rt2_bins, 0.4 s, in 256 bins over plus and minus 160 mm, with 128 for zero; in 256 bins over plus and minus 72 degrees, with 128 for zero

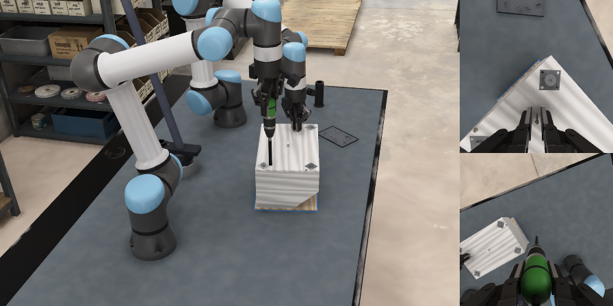R 407 -260 444, 0 0 -100, -35 -94 0, 35. L 414 112 186, 4 -2 -100, 83 -55 4, 13. Camera 736 -1582 1143, -28 80 -53, 95 29 -6

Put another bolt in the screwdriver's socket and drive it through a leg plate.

0 128 128 128 128 128 128 180 129 128 128 128 128 128 231
